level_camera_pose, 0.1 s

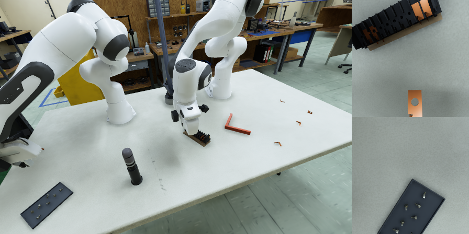R -571 439 373, 19 97 16, 98 -20 4, 14. L 4 454 567, -5 99 13, 31 14 -94, 0. Camera 1360, -4 59 81, 100 7 0
R357610343519597516598480504014 L501613392495599513531514406000

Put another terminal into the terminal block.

R347613351509599513599493485014 L502617395502599516540513409000
